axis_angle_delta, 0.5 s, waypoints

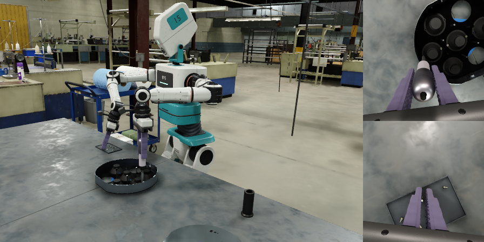R 486 -123 778, 33 -10 -94, -29 -96 0, 9. L 472 437 931, 1 0 -100, -10 -100 -1, 36. Base. Camera 932 1531 1409, -49 -83 -27, -86 50 3

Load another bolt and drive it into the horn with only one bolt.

right position: 0.0 0.0 -0.1; rotation: 0.99 -0.07 -0.13 0.1; gripper: 1.0
left position: -0.2 -0.1 -0.2; rotation: -0.98 -0.16 0.09 0.5; gripper: 0.0
base: 0.0 0.0 0.0
